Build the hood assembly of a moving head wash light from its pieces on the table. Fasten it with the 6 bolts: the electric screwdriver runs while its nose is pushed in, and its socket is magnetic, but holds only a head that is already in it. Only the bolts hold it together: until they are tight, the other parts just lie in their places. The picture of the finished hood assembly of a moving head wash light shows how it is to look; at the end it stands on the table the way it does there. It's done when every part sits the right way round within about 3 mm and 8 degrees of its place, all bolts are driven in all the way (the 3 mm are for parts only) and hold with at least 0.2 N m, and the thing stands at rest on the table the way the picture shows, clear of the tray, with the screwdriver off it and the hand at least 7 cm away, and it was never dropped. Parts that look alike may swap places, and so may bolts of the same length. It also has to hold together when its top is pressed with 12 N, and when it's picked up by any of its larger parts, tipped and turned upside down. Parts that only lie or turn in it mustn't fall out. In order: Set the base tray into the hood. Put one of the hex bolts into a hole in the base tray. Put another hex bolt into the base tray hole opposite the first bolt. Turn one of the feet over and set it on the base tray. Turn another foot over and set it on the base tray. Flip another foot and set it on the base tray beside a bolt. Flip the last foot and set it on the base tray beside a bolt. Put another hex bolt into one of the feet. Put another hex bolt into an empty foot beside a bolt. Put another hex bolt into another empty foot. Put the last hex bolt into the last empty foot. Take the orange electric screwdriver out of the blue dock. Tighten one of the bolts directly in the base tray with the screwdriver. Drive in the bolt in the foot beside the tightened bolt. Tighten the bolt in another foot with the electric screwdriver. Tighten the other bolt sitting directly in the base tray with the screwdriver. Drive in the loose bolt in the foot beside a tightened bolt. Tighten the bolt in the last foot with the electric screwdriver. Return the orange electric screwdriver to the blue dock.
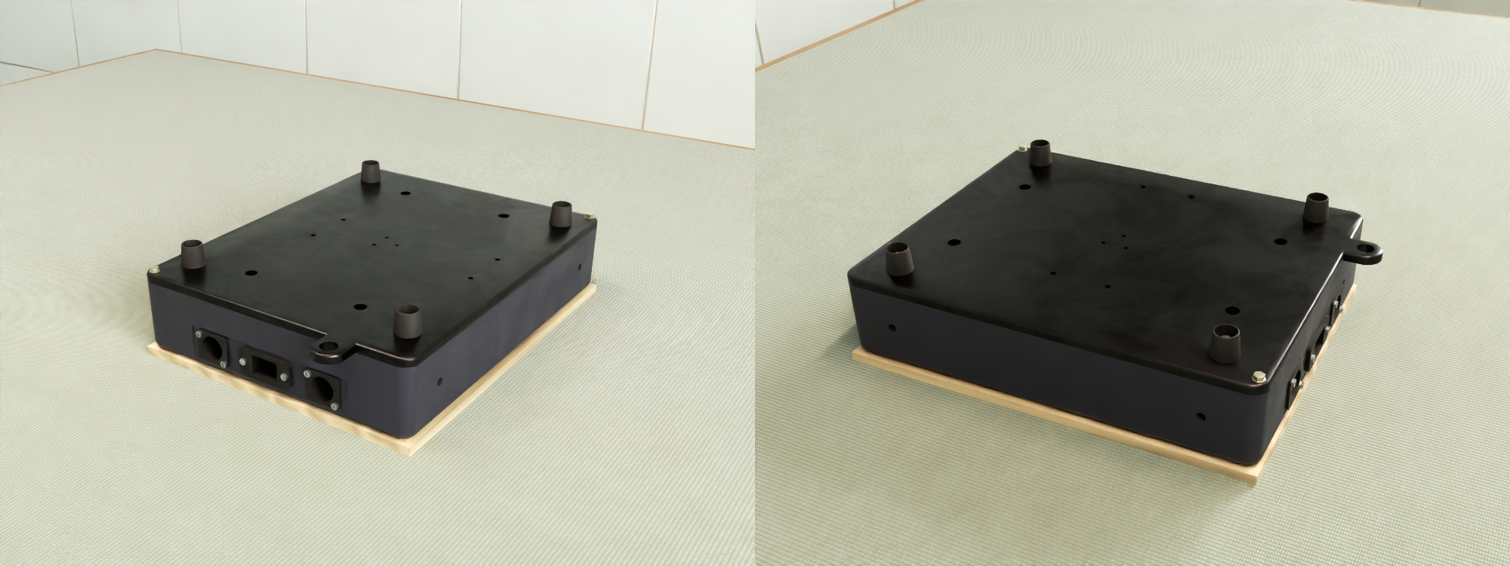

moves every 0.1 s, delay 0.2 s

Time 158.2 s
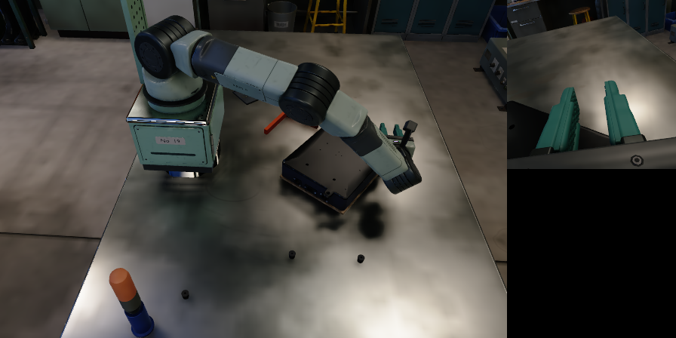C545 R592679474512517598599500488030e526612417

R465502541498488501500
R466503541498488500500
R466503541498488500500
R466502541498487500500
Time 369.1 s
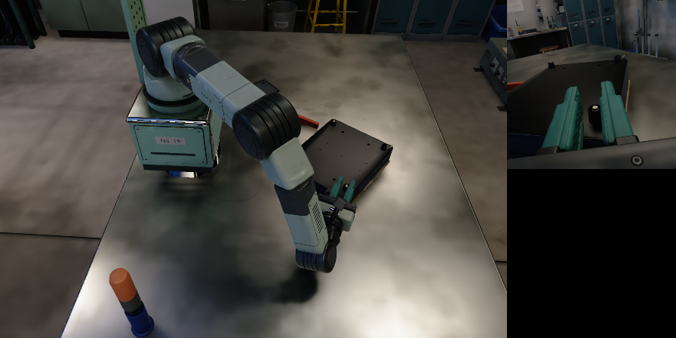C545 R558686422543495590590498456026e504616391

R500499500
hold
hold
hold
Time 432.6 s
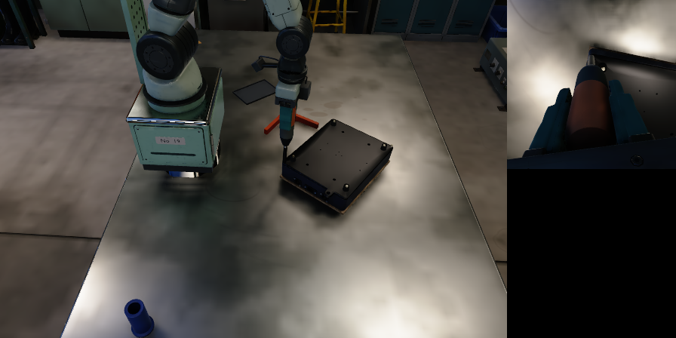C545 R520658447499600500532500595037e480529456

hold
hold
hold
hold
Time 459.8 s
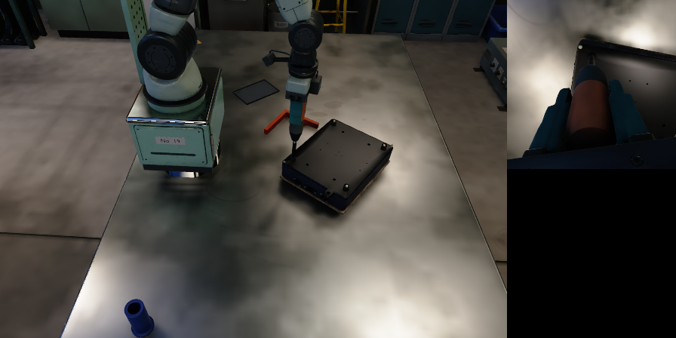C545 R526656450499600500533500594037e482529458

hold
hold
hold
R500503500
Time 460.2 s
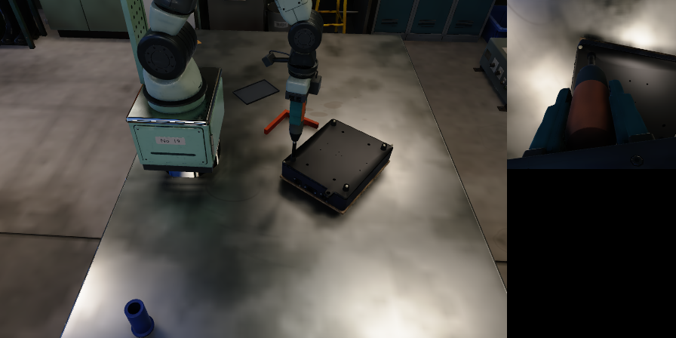C545 R526656450499600500533500594037e482529458

hold
hold
hold
R499501500
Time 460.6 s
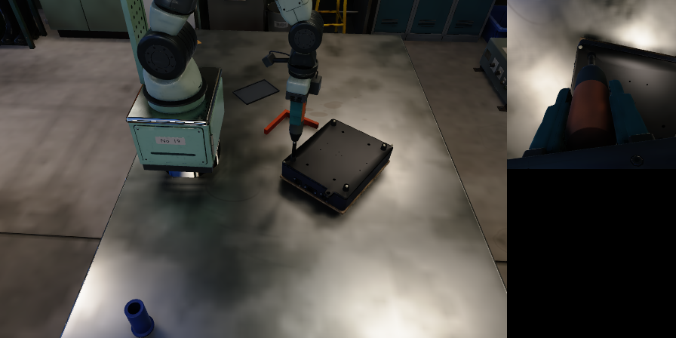C545 R526657450499600500533500594037e483530458

hold
R499501500
hold
R500501500
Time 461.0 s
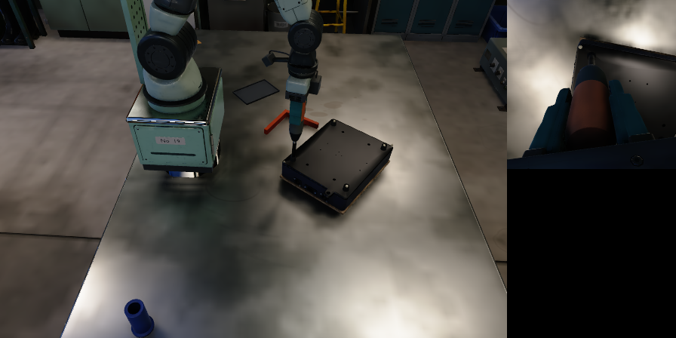C545 R526656450500600500533500594037e482529458

hold
hold
Re503501504
hold
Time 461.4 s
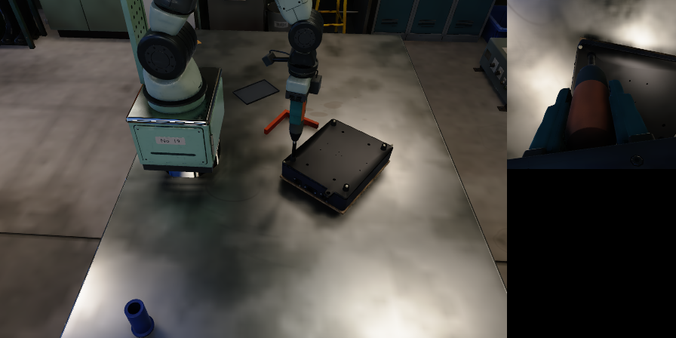C545 R526656450499600500533500594037e482529458

hold
hold
hold
hold
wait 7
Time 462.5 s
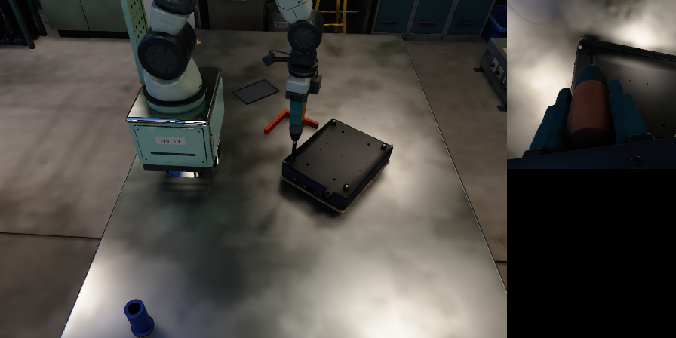C545 R526656450499600500533500594037e482529459

hold
hold
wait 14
R500495500
R501487501
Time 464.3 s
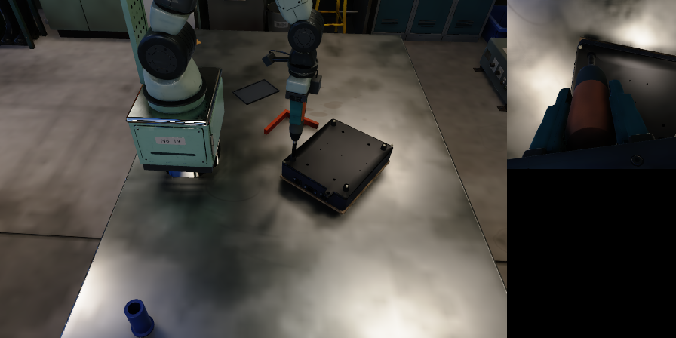C545 R526656450499600500533500594037e482529459

R509480507
R520476515
R528478523
R534482529
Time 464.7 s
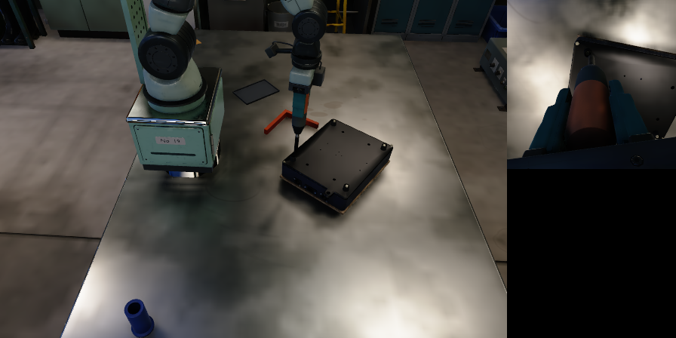C545 R530649453499600500533500594037e478528461

R535487534
R534490538
R532494540
R529497540
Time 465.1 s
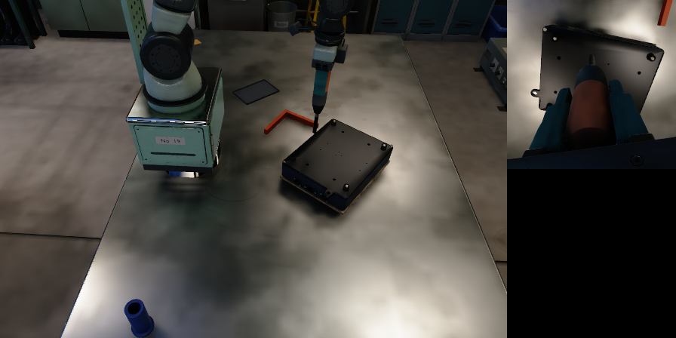C545 R545643468499600500533501594037e484530466

R525498538
R521499533
R517500525
R513500520
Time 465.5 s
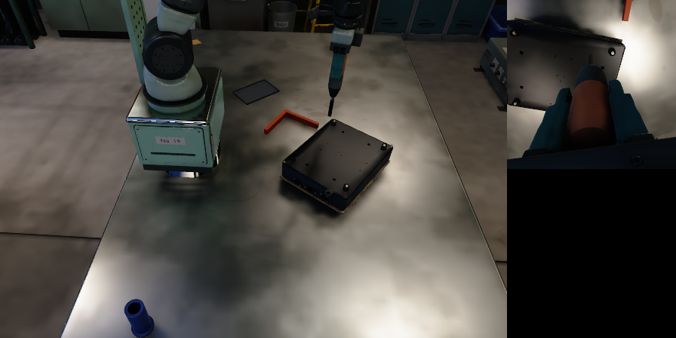C545 R556642484499600500533501594037e492535472

R508500512
hold
hold
R500498500
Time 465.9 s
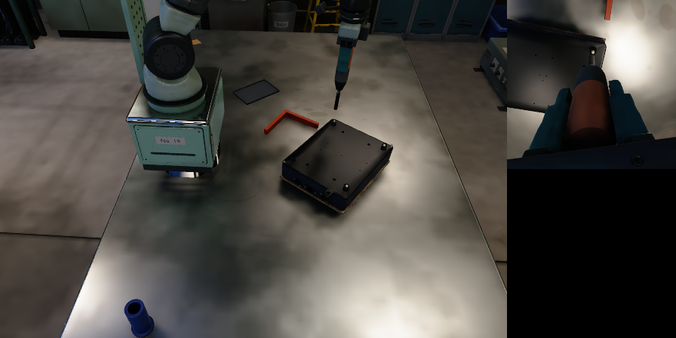C545 R560643489499600500533500594037e496537475

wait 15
R500501500500500499500
R500504501
R500507501500500499500
R500509500
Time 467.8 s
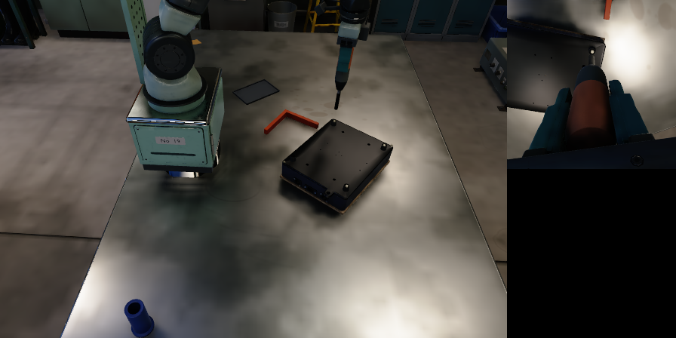C545 R560643490500600500533500594037e496537475

R499510500
R500511500
R500511500
R500509500
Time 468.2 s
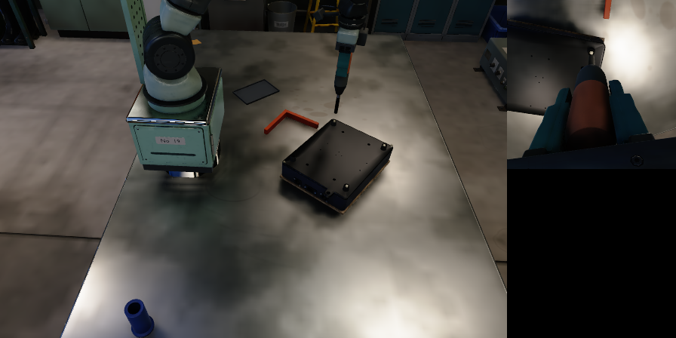C545 R560647490501600500533500594037e497538475

R500507500
R500505500
R500503500
hold
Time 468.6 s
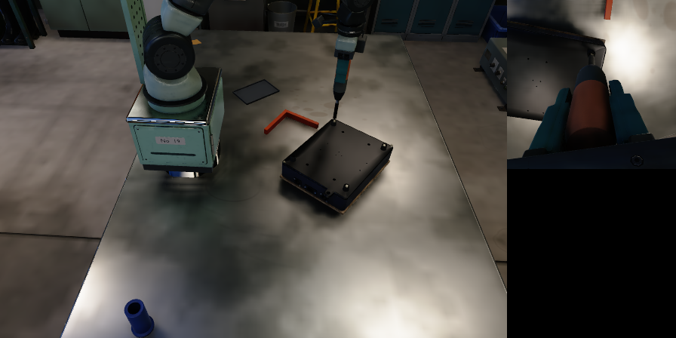C545 R560652490501600500533500594037e499540476

hold
hold
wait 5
R501499500500500501500
hold
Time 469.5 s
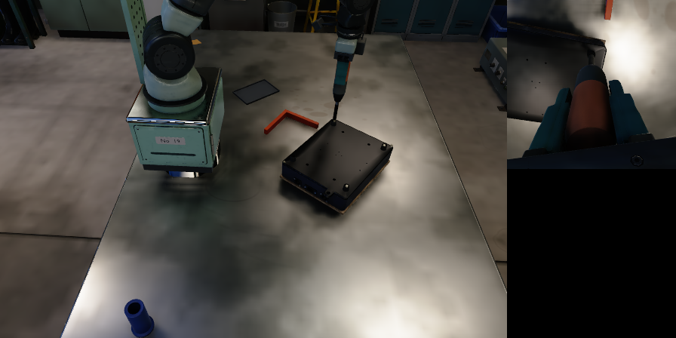C545 R560653490501600500533500594037e500540476

R501499500
hold
hold
hold
hold
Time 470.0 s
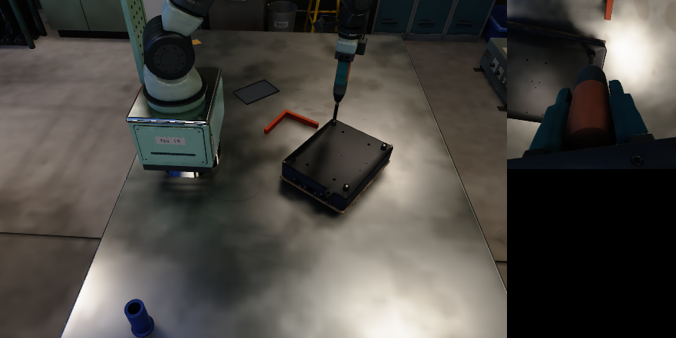C545 R560653490500600500533500594037e501540476

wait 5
R500500500
R500501500
R500502500
R500501500
R499500500
R499500500
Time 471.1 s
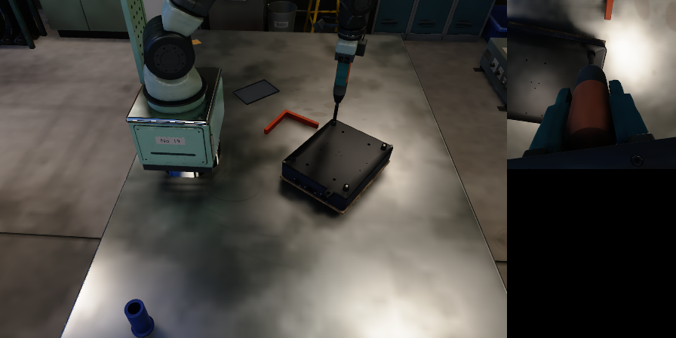C545 R560654490500600500533500594037e501541476

R499501499
hold
hold
R500500500
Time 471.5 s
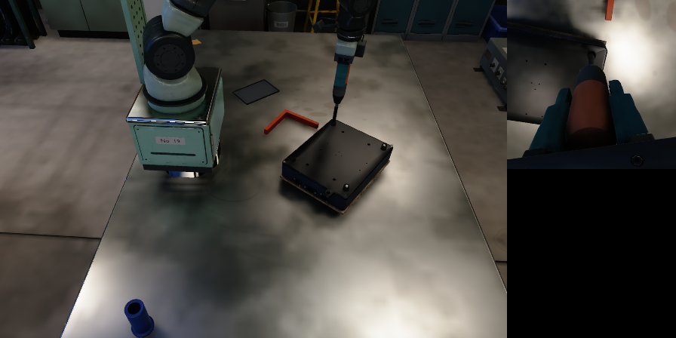C545 R560655490500600500533500594037e501541476

R500501500
R500502500
hold
hold
